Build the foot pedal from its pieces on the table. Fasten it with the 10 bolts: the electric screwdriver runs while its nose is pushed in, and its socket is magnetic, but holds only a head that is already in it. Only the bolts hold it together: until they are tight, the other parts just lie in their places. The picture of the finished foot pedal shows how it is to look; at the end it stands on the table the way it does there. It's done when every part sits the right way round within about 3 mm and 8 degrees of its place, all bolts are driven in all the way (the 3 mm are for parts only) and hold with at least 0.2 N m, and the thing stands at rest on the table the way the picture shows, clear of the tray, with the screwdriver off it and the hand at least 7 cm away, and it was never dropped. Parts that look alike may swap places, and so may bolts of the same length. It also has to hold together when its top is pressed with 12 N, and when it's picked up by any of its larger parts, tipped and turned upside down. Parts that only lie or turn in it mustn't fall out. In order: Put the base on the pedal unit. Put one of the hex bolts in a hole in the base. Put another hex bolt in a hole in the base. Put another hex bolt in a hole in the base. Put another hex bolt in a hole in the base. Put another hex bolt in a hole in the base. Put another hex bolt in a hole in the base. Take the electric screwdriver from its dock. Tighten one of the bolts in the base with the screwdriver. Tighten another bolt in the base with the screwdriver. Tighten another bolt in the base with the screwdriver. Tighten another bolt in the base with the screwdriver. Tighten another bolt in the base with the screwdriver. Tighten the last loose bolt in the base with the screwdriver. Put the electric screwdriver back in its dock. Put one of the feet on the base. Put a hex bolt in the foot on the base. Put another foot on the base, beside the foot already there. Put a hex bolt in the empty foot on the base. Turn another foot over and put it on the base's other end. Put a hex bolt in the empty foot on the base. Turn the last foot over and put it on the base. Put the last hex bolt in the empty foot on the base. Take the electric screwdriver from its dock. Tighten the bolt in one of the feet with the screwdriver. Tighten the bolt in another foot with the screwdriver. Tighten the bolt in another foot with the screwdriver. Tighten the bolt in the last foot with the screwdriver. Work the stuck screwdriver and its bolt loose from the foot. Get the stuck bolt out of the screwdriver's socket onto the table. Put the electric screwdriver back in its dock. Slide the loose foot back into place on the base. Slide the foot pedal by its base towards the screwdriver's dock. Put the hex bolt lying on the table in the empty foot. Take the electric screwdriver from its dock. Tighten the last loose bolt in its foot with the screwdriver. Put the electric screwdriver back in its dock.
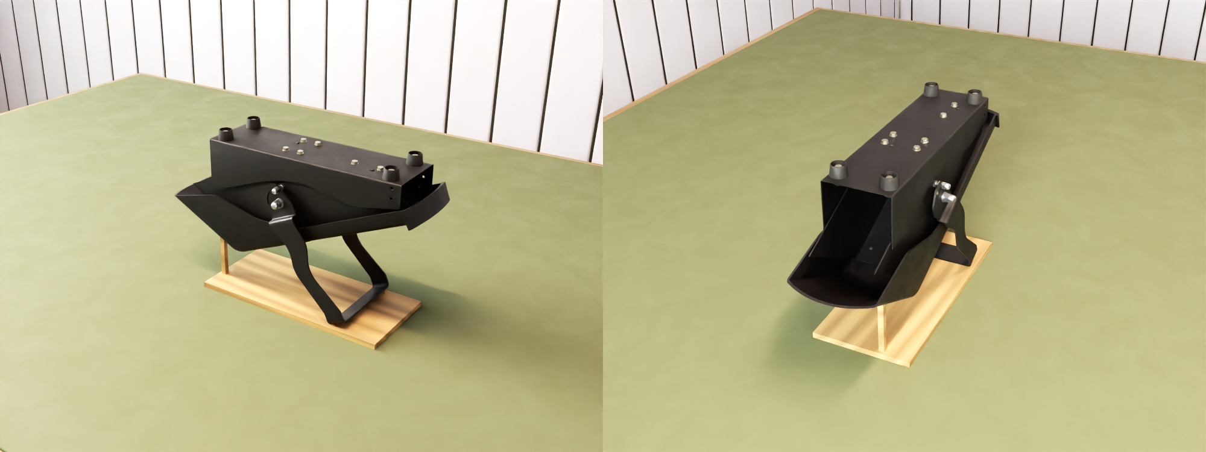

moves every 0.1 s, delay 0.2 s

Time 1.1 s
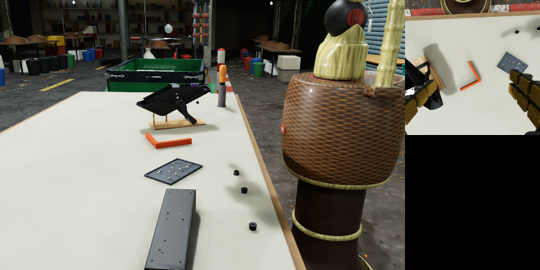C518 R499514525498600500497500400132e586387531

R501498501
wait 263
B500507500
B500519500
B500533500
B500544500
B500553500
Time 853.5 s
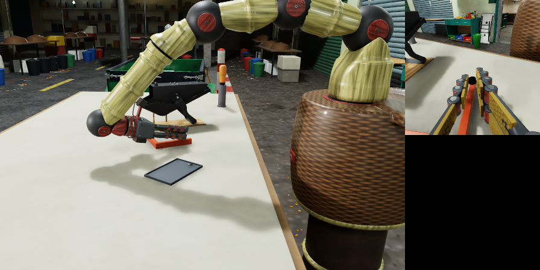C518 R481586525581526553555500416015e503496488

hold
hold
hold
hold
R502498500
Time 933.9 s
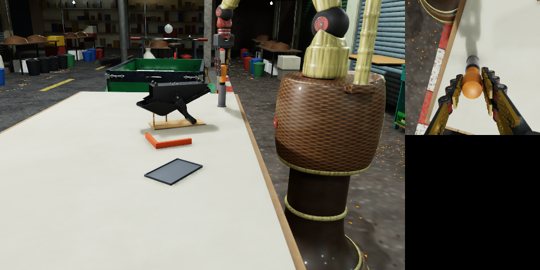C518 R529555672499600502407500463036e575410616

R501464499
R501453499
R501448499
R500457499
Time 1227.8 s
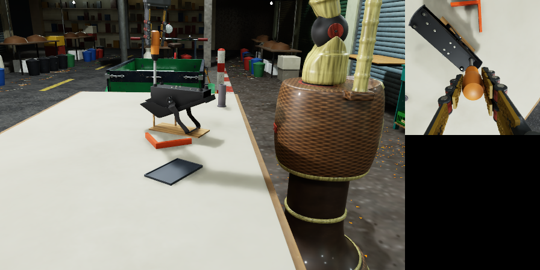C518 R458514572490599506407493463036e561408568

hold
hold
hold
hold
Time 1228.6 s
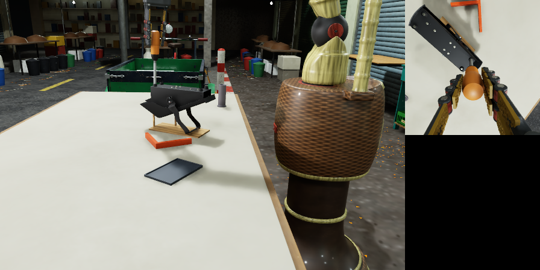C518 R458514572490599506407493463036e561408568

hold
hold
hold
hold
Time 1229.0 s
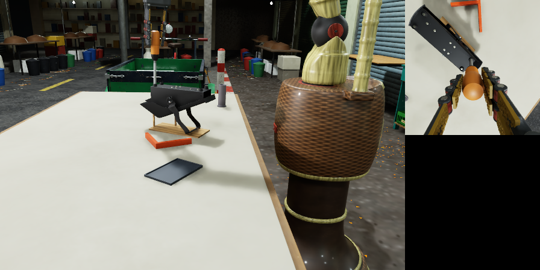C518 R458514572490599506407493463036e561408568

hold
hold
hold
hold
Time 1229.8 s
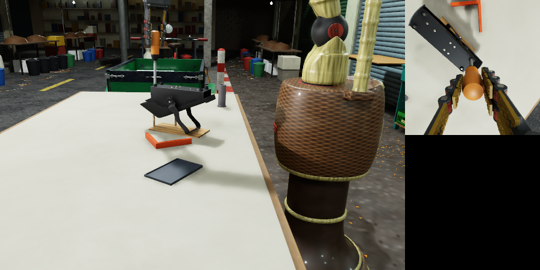C518 R458514572490599506407493463036e561408568

hold
hold
hold
hold
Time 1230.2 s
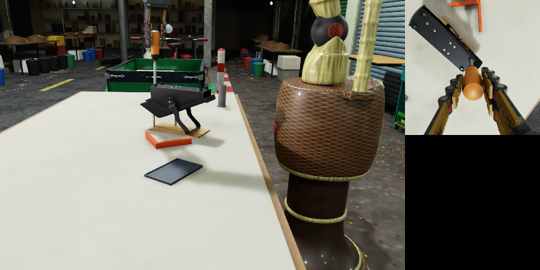C518 R458514572490599506407493463036e561408568

hold
hold
hold
hold
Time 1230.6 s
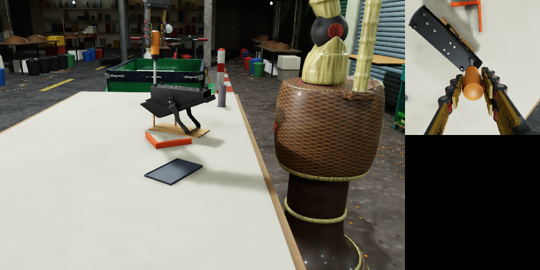C518 R458514572490599506407493463036e561408568

hold
hold
hold
hold
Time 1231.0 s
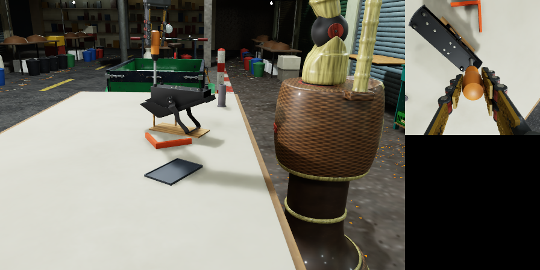C518 R458514572490599506407493463036e561408568

hold
hold
hold
hold
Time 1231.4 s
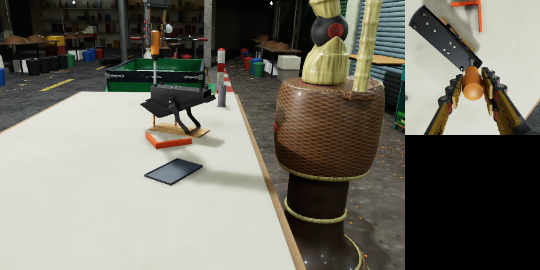C518 R458514572490599506407493463036e561408568

hold
hold
hold
hold
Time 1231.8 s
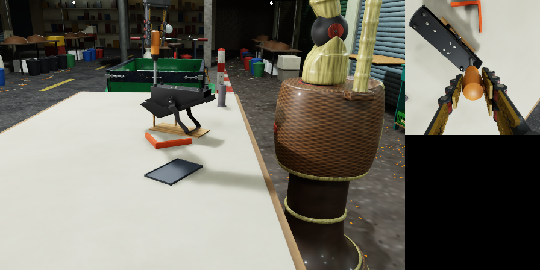C518 R458514572490599506407493463036e561408568

hold
hold
hold
hold
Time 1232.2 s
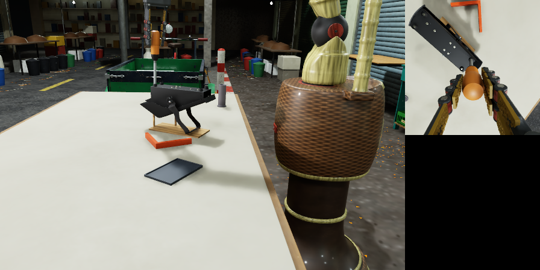C518 R458514572490599506407493463036e561408568

hold
hold
hold
hold
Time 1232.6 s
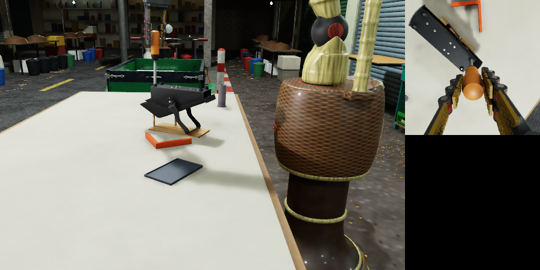C518 R458514572490599506407493463036e561408568

hold
hold
hold
hold
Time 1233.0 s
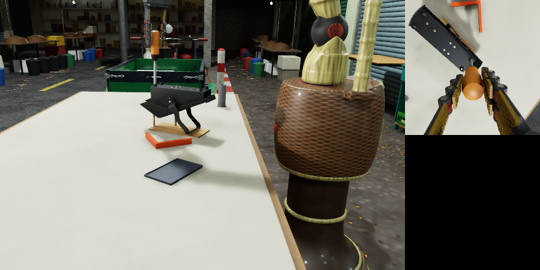C518 R458514572490599506407493463036e561408568

hold
hold
hold
hold
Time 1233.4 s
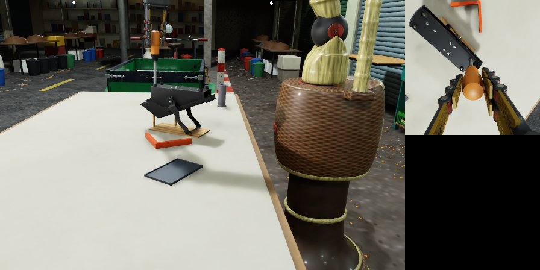C518 R458514572490599506407493463036e561408568

hold
hold
hold
hold
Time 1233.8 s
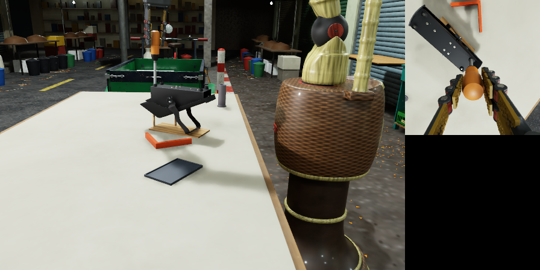C518 R458514572490599506408493463036e561408568

hold
hold
hold
hold
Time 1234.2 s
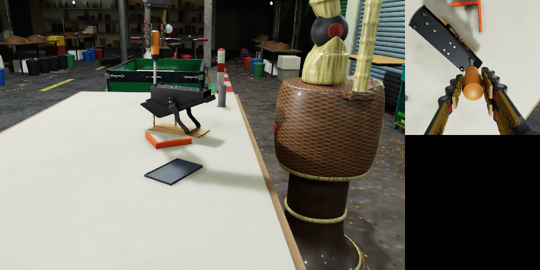C518 R458514572490599506407493463036e561408568

hold
hold
hold
hold
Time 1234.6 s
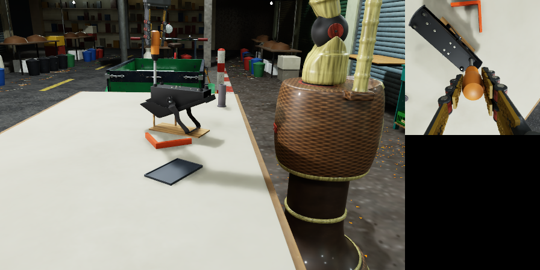C518 R458514572490599506407493463036e561408568

hold
hold
hold
hold
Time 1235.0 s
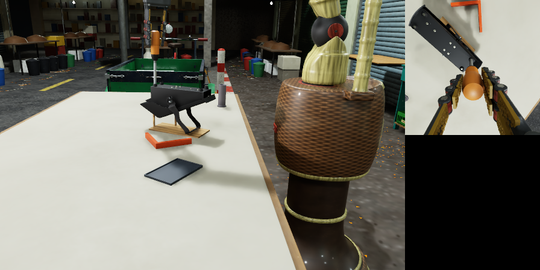C518 R458514572490599506407493463036e561408568

hold
hold
hold
hold
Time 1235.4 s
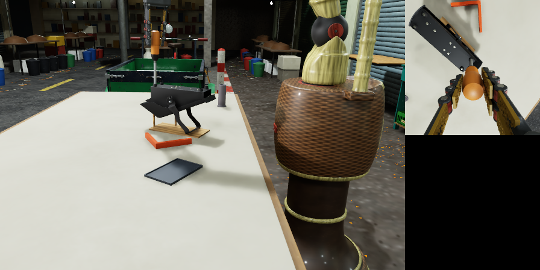C518 R458514572490599506407493463036e561408568

hold
hold
hold
hold
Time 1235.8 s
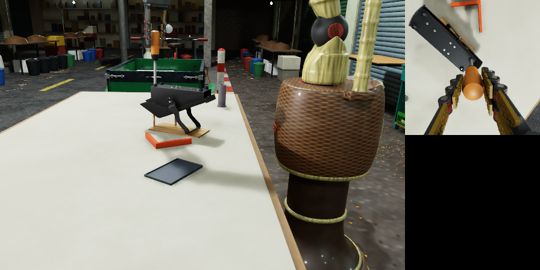C518 R458514572490599506407493463036e561408568

hold
hold
hold
hold
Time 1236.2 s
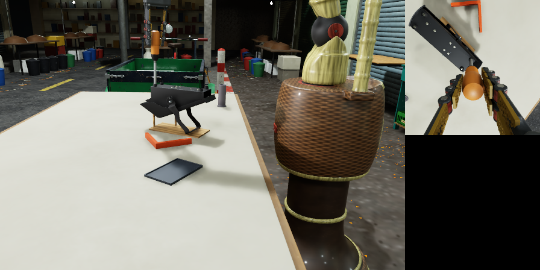C518 R458514572490599506407493463036e561408568

hold
hold
hold
hold
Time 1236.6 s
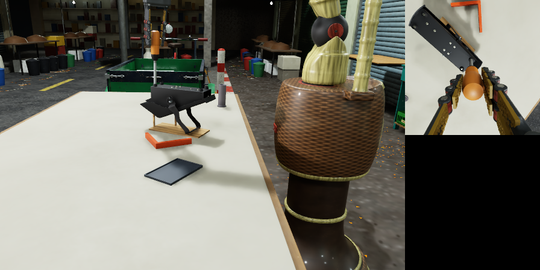C518 R458514572490599506407493463036e561408568

hold
hold
hold
hold
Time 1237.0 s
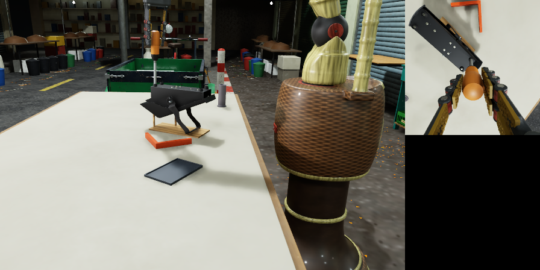C518 R458514572490599506407493463036e561408568

hold
hold
hold
hold
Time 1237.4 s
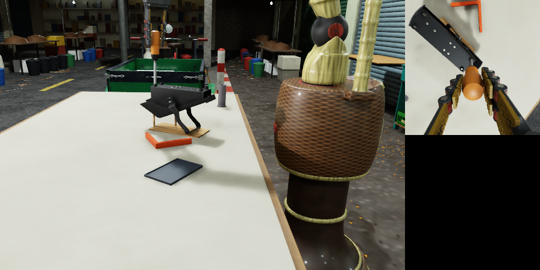C518 R458514572490599506407493463036e561408568

hold
hold
hold
hold
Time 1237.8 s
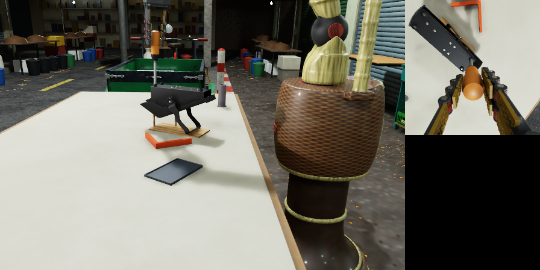C518 R458514572490599506407493463036e561408568

hold
hold
hold
hold
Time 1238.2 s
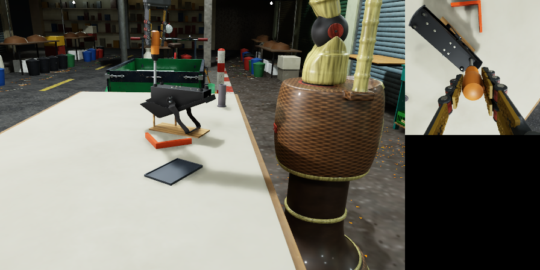C518 R458514572490599506407493463036e561408568

hold
hold
hold
hold
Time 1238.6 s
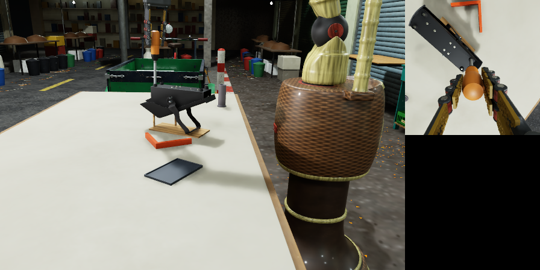C518 R458514572490599506407493463036e561408568

hold
hold
hold
hold
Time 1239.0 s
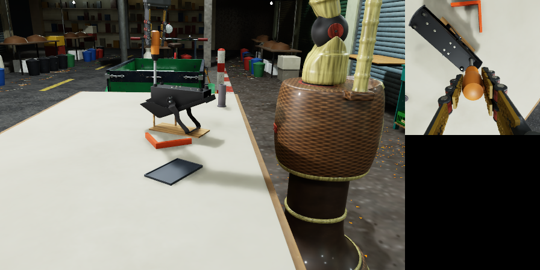C518 R458514572490599506407493463036e561408568

hold
hold
hold
hold
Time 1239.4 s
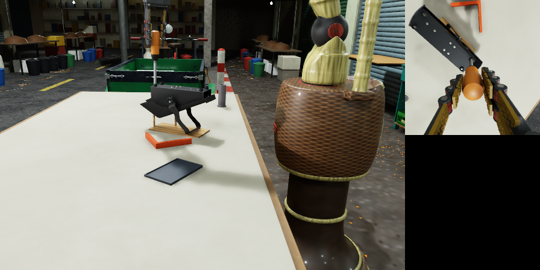C518 R458514572490599506407493463036e561408568

hold
hold
hold
hold
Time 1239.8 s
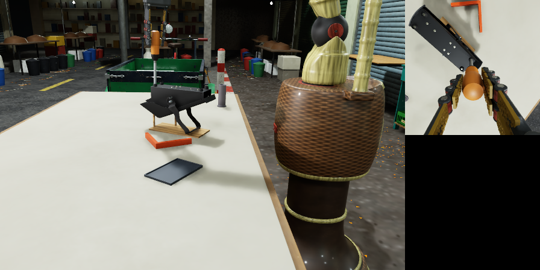C518 R458514572490599506407493463036e561408568

hold
hold
hold
hold
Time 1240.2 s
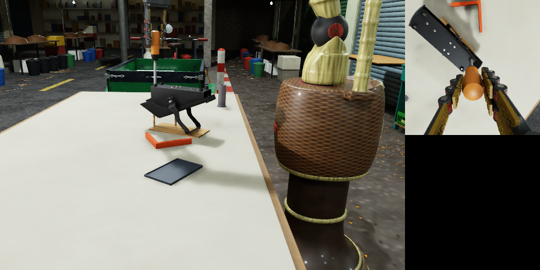C518 R458514572490599506407493463036e561408568

hold
hold
hold
hold
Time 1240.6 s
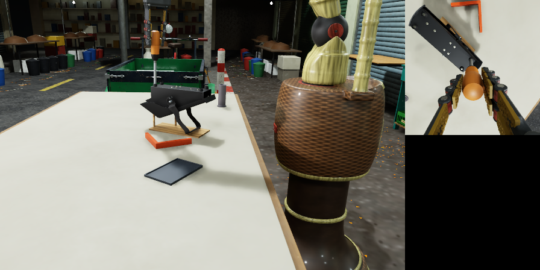C518 R458514572490599506407493463036e561408568

hold
hold
hold
hold
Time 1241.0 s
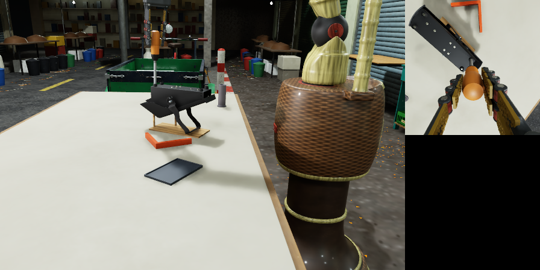C518 R458514571490599506407493463036e561408568

hold
hold
hold
hold
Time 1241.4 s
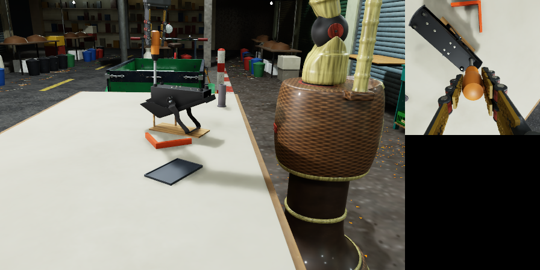C518 R458514572490599506407493463036e561408568

hold
hold
hold
hold
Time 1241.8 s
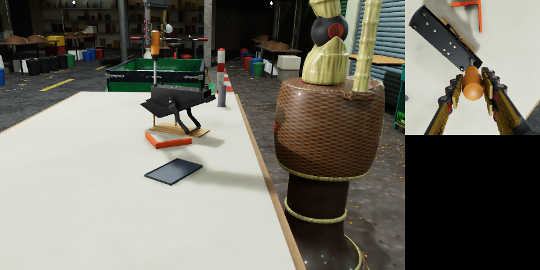C518 R458514572490599506407493463036e561408568

hold
hold
hold
hold
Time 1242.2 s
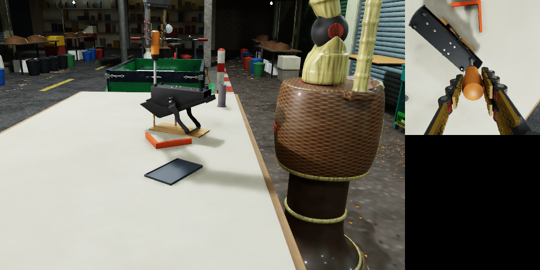C518 R458514572490599506407493463036e561408568

hold
hold
hold
hold
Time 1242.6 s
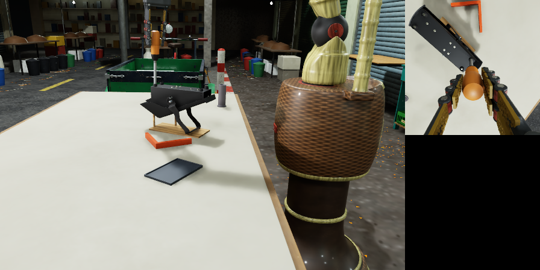C518 R458514572490599506407493463036e561408568

hold
hold
hold
hold
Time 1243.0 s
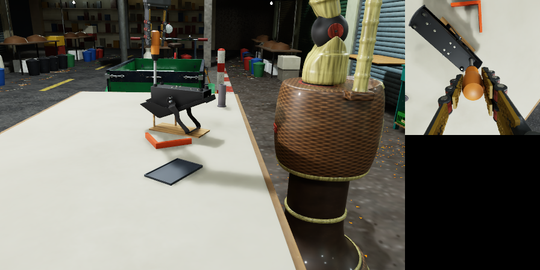C518 R458514572490599506407493463036e561408568

hold
hold
hold
hold
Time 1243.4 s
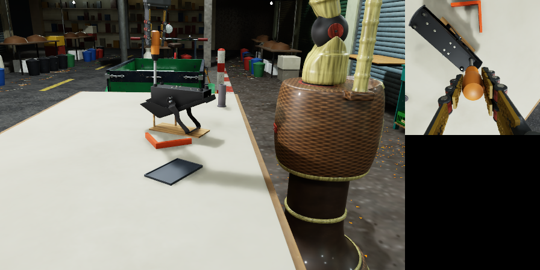C518 R458514572490599506407493463036e561408568

hold
hold
hold
hold
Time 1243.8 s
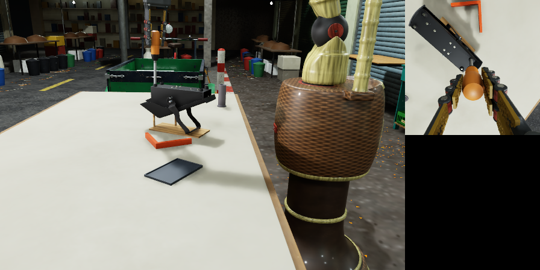C518 R458514572490599506407493463036e561408568

hold
hold
hold
hold
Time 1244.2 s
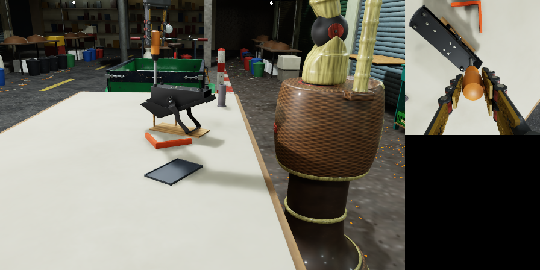C518 R458514572490599506407493463036e561408568

hold
hold
hold
hold
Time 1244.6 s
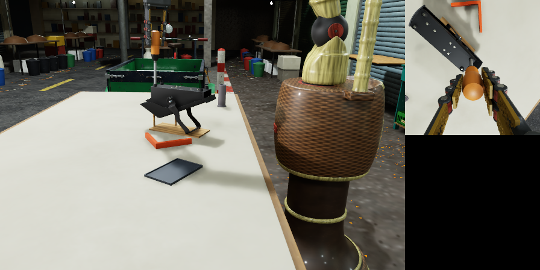C518 R458514572490599506407493463036e561408568

hold
hold
hold
hold
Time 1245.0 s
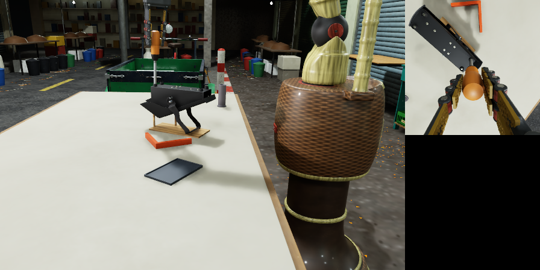C518 R458514572490599506407493463036e561408568

hold
hold
hold
hold
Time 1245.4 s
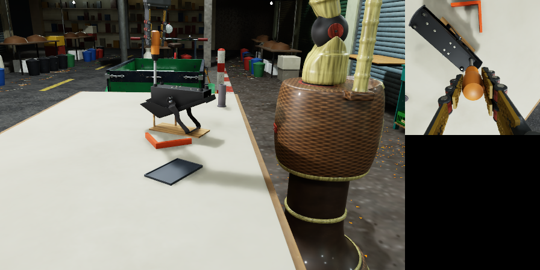C518 R458514572490599506407493463036e561408568

hold
hold
hold
hold
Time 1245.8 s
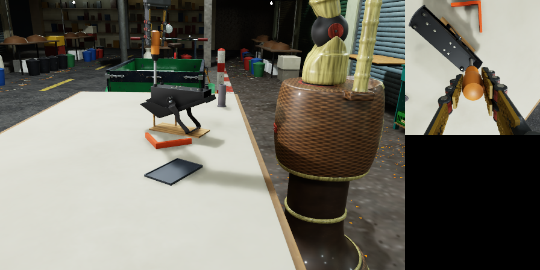C518 R458514571490599506407493463036e561408568

hold
hold
hold
hold
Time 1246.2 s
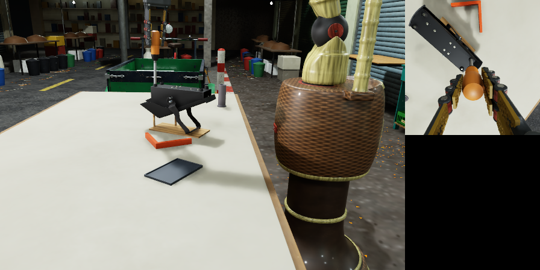C518 R458514572490599506407493463036e561408568

hold
hold
hold
hold
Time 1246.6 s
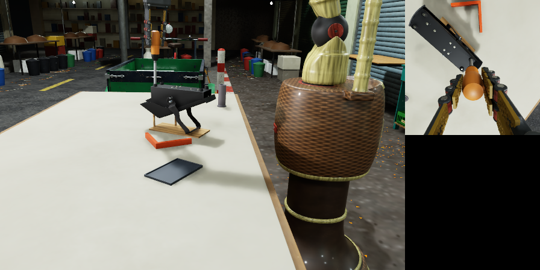C518 R458514571490599506407493463036e561408568

hold
hold
hold
hold
